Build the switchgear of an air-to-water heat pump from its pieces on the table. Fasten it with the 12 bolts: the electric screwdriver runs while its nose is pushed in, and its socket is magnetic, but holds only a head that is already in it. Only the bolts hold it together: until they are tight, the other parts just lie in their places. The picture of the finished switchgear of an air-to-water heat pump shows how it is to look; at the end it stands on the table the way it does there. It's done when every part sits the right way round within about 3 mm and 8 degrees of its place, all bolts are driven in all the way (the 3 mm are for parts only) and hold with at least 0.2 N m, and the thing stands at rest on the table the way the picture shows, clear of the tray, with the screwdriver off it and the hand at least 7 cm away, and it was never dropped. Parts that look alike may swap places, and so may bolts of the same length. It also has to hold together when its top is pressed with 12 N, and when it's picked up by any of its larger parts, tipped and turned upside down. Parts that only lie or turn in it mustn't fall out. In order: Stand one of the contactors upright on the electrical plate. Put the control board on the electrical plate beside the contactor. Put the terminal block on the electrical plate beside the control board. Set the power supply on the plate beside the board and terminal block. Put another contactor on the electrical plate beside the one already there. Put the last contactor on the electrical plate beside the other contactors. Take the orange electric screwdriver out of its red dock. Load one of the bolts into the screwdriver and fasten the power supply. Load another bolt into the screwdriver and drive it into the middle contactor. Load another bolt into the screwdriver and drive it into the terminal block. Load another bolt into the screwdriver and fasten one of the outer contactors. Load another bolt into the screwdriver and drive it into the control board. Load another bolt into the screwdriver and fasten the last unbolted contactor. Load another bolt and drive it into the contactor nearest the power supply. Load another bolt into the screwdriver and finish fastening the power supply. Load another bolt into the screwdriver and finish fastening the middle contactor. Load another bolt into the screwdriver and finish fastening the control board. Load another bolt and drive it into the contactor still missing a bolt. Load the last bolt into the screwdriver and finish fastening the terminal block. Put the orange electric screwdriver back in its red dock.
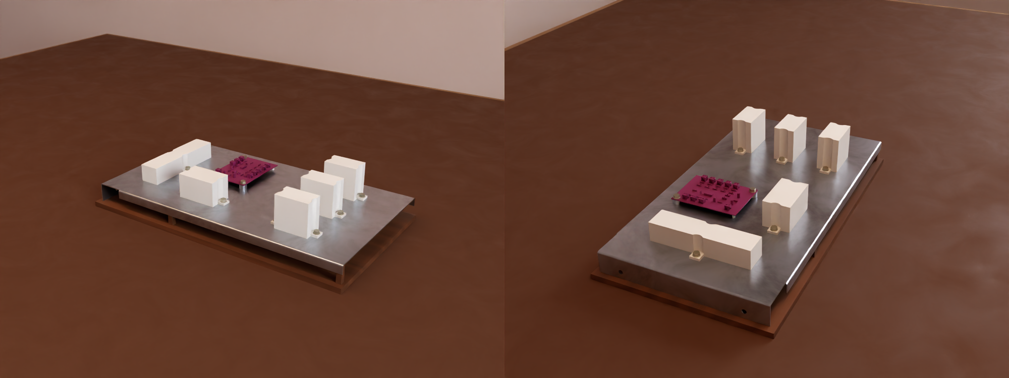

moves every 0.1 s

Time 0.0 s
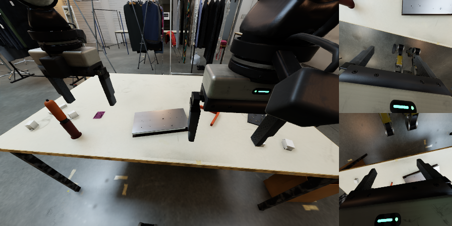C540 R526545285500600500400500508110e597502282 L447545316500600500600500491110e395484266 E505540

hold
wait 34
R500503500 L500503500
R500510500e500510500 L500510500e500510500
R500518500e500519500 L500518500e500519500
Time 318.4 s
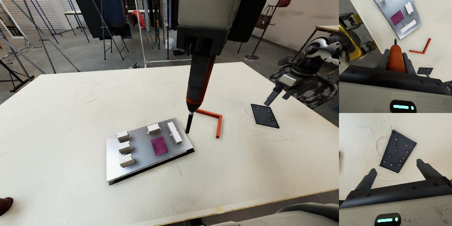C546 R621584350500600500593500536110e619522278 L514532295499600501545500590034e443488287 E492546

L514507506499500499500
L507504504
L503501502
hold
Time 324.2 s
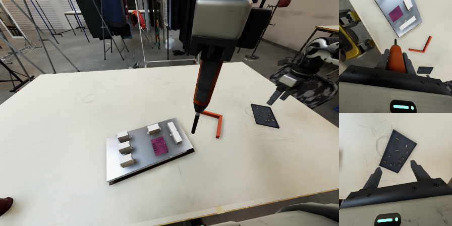C546 R622585350500600500591500541070e619522278 L517534297500600500545500589034e447489288 E492546

R502506503500482500460
R503509505500474500460
R503511506500470500460
R503511506501468500480
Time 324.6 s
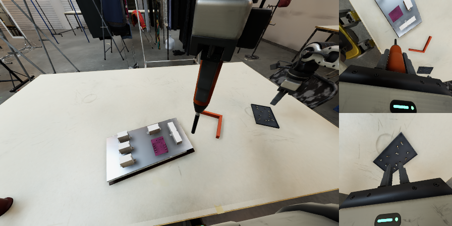C546 R623589352500600500569500573010e618523281 L517534297500600500545500589034e447489288 E492546

R503510505501467500500
R503509505500467500500
R503509506500467500500
R503511505500467500500
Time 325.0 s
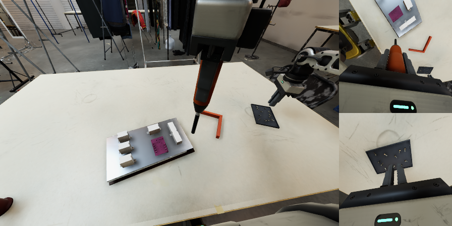C546 R624593355500600500525500597010e616525284 L517534297500600500545500589034e447489288 E492546

R503513504500471500500
R502514504500477500500
R502515503501486500500
R501514501501493500500
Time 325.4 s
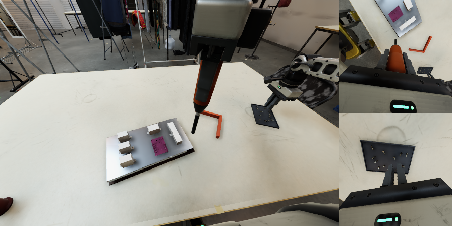C546 R625599356500600500496500600010e614528286 L517534297500600500545500589034e447489288 E492546

R500510500500497500500
R500505500
hold
R500500500
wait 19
R500501500
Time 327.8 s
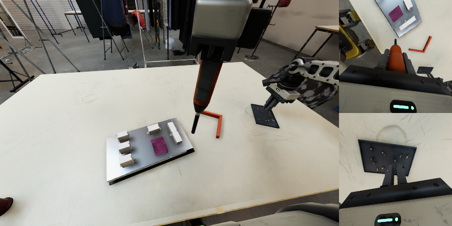C546 R625601356500600500495500600010e614529287 L517534297500600500545500589034e447489288 E492546

R500502500
R500504500
R500507500
R500509501
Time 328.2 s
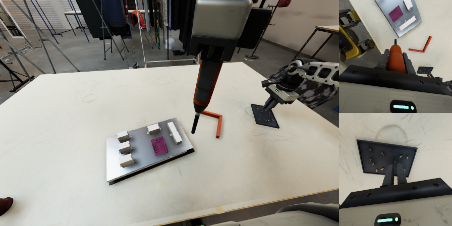C546 R625603356500600500495500600010e614529287 L517534297500600500545500589034e447489288 E492546

R500508501
R499506500500501500500
R500506500
R500505500
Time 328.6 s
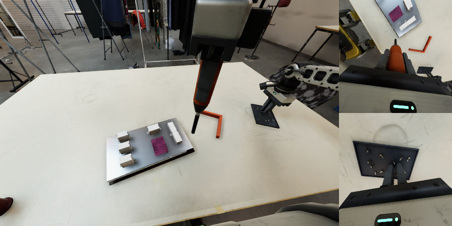C546 R625607356500600500495500600010e613531288 L517534297500600500545500589034e447489288 E492546

R500503500
R500502500
hold
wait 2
R500501499500500500490
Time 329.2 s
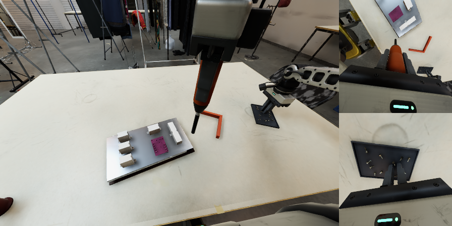C546 R625607356500600500495500600010e613531288 L517534297500600500545500589034e447489288 E492546

hold
hold
hold
hold
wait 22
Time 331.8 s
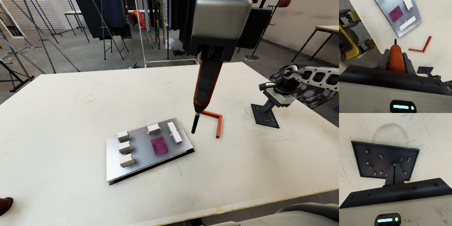C546 R625607356500600500495500600002e613531288 L517534297500600500545500589034e447489288 E492546

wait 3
R500500500
R500497500
R500491500e501493499
R498482499
R493477496499499502500
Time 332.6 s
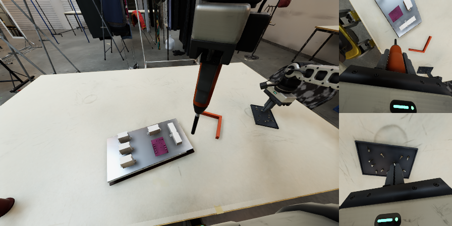C546 R625604356500600500495500600002e614530287 L517535297500600500545500589034e446490288 E492546

R483480490497498506500
R472483484496497510500
R462487478495496514500
R455490473493495517500
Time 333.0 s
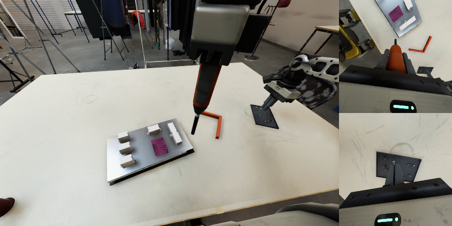C546 R613597350486599495491504599002e617527282 L517535297500600500545500589034e446490288 E492546

R451491472493495519500
R450491472493495520500
R450492472493495520500
R450492472494496519500
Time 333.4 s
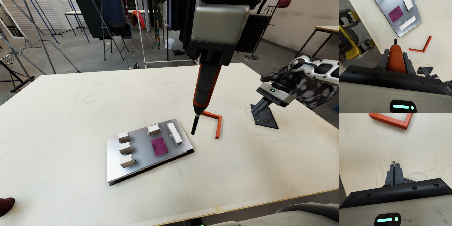C546 R592593337460590483481510598002e621529276 L517535297500600500545500589034e446490288 E492546

R451491472494496519500
R452491472495496520500
R452491472495496520500
R451490473495496520500
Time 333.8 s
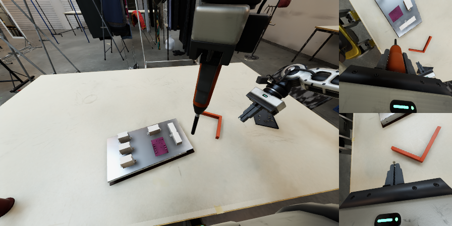C546 R571589325438574474472511595002e623531272 L517535297500600500545500589034e446490288 E492546

R451490473495497520500
R452490474496497520500e501501499
R453489474496498521500 Le500501497
R453488475496498521500e499504503
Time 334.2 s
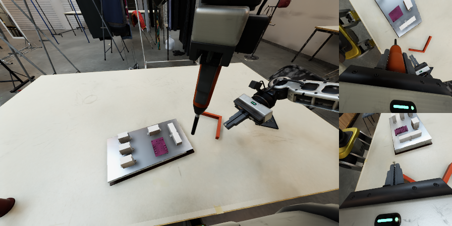C546 R550584314421551466464507593002e623532271 L517535297500600500545500589034e447489288 E492546

R454489474496498520500
R455489475497498519500
R460491477497499515500
R464491481498500511500
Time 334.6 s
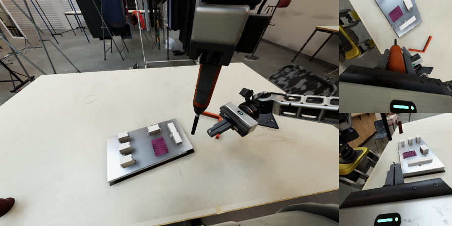C546 R531579303412527461460501592002e622535274 L517535297500600500545500589034e446489288 E492546

R470492485499500507500e496501509
R476493488
R482494493
R488496495
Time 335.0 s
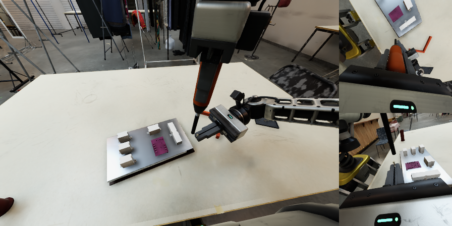C546 R520576297410521461460500592002e620535277 L517534297500600500545500589034e446489288 E492546

R494498497
R498500499
hold
hold
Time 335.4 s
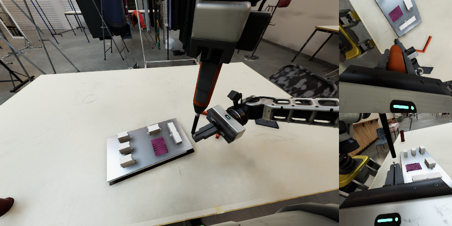C546 R518575297410521461460500592002e620535278 L517534297500600500545500589034e446489288 E492546

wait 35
R499499500
R496496501
R495493501
R497493501
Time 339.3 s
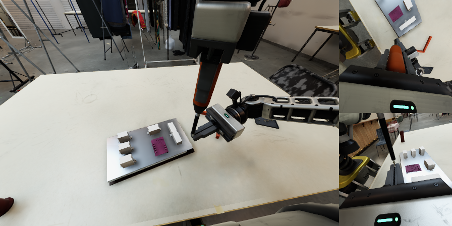C546 R517574297410521461460500592002e620534278 L517534297500600500545500589034e446489288 E492546

R499496500
R499498500
hold
R499499499
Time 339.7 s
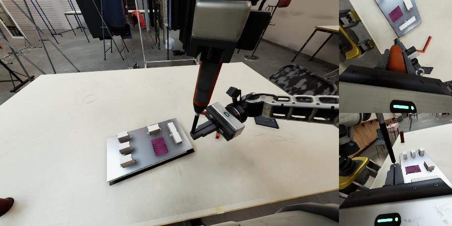C546 R517573297410521461460500592002e620534278 L517534297499600500545500589034e447489288 E492546

hold
R499499499
L500500500501505499500
L500500500500517499500
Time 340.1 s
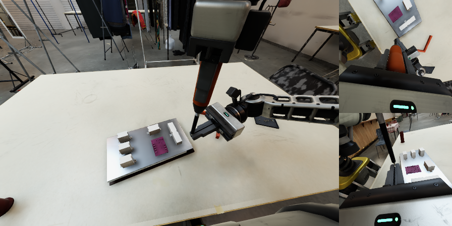C546 R516573297410521461460500592002e620534278 L517534297499600500550500586034e447489288 E492546

R500499500 L501500500500527499500
R501499501 L501500500500531499500
L501500500500532499500
R501499500 L500500500500532499500
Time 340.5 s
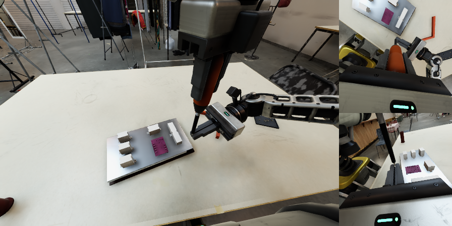C546 R517573297410521461460500592002e620534278 L517534297499600500584500554034e447493290 E492546

L500500500500531499500
L500500500500531500500e500504501
L500499500500532500500e499497497
R499500500 L500499499500532500500
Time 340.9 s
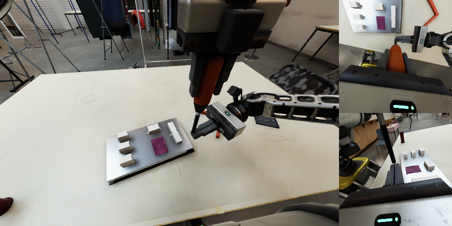C546 R517572297410521461460500592001e620534278 L517534297500600500600500509034e447494291 E492546

L499499499500531500500
L499499500500531499500e498498499
L500499500500531499500
L500499499500531500500e500501500
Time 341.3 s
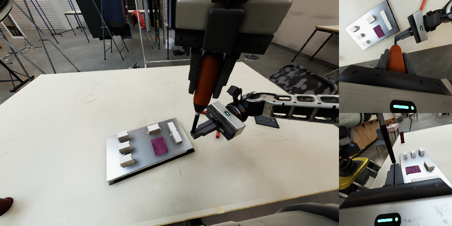C546 R517572297410521461460500592001e620534278 L517534297500600501593500463034e447494291 E492546

L500499500500527500500
L500499500500515500500
hold
L500499500
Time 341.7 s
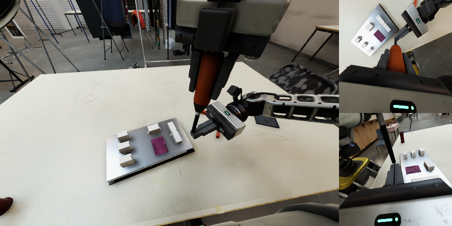C546 R517572297410521461460500592001e620534278 L517533297500600501584501446034e447495291 E492546

hold
hold
hold
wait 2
Re500497501
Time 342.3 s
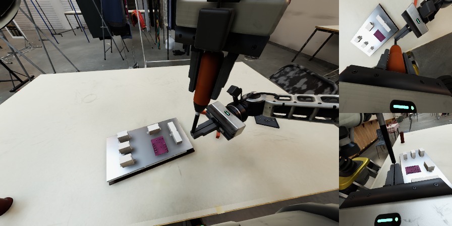C546 R517572297410521461460500592001e620534278 L517534297500600500584500446034e447496291 E492546

R500501500500500500514
R500501500500500500507
hold
hold
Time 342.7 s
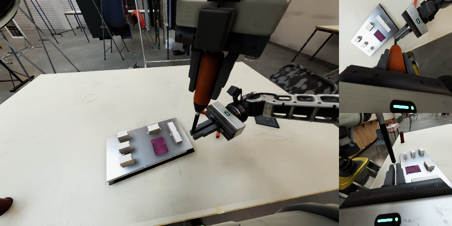C546 R517572297410521461460500592006e620533278 L517533297500600501584501446034e447495291 E492546

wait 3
R500501500
R499503500
R499506500
R500509500
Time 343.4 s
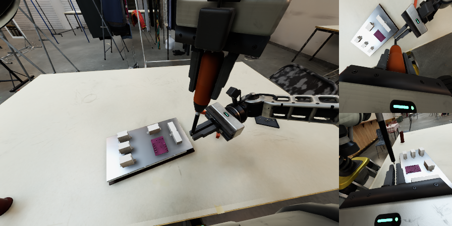C546 R517573297410521461460500592006e619534279 L517533297500600501584501446034e447495291 E492546

R500509500
R500507500
R500504500
hold
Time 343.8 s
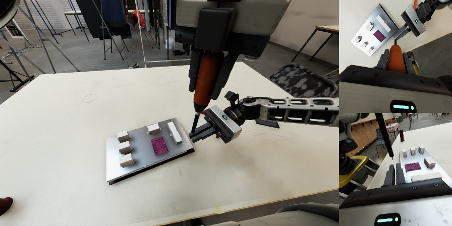C546 R517576297410521461460500592006e619535279 L517533297500600501584501446034e447495291 E492546

hold
hold
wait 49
R503500501 L497500501
R509500503 L491502505500499500500
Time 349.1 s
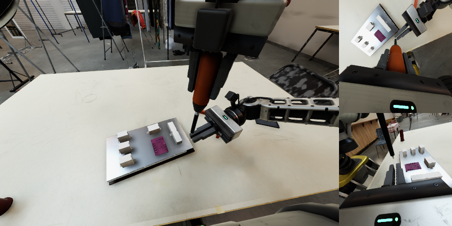C546 R518576297410521461460500592006e619535279 L516534297500600501584501446034e446496291 E492546

R518501508501500499504 L482506510500497500500
R529504513502500496500 L471511515500495500500
R538507518503500491500 L464514519500494500500
R542510522504500487500 L460516521499494500500
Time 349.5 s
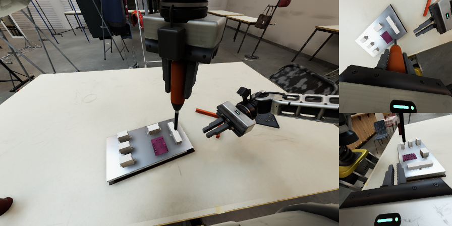C546 R531578304412530462461500592009e622534274 L503539304500600501588500453034e435500293 E492546

R545511524505501483500 L458516523500494500500
R548511525506501481500e504491492 L457515524500494500500e463511495
R549511525506501480500 L459515522500494501500
R548511526506501480500 L463516519500494501500
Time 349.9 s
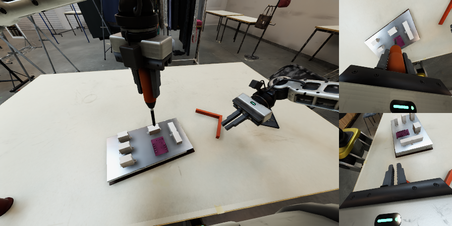C546 R552584315424556468463503593009e624531270 L485547314500600500592501461034e419506291 E492546

R548510527507501480500 L472516515500495500500
R548510527507501480500 L482515510500497500500
R548510526507501480500 L491512505
R548510527507501480500 L497507502
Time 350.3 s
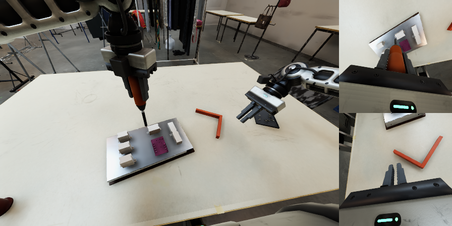C546 R573588326443579476466504594009e623530271 L477553318500600500593500465034e413511290 E492546

R548510527507502480500e497493507 L499502500
R548509526508502480500 L500500500
R549508526508501480500
R550509526508502480500
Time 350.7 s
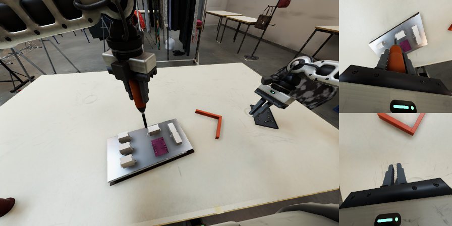C546 R595593337468594486470504595009e622529274 L477555318500600500593501464034e412512290 E492546

R550509527508502480500
R549509527508502480500e494495511
R544511525507501482500
R534513519506501486500
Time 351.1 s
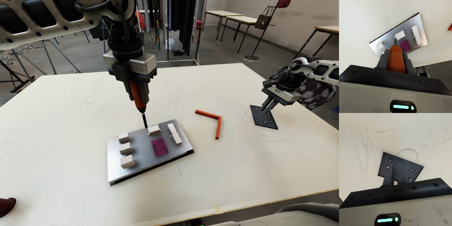C546 R615598348494600497474501596009e620528278 L477556318500600500593501464034e412512290 E492546

R522514512505501491500
R511513506503500495500
R504510502
R501506501
